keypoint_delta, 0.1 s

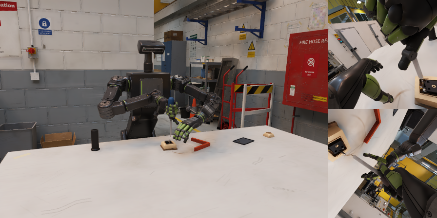R 33 275 1216, -12 23 -97, 98 16 -8, 0, tips 68 95 79, 21 33 78, 6 27 67, -11 24 62, -28 39 74. L 90 384 1175, -41 89 -22, 55 43 72, 85, tips 15 3 125, 21 -97 125, 4 -97 125, -12 -98 122, -28 -97 106. Base. Camera 468, 0 19 98, 100 -1 0

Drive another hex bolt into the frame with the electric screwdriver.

R501499500501502500501502501t497501501i500500496m500502495r500503495l500500497 L502500500501503503496498497t500500500i500500500m500500500r500500500l500498500 B500481500
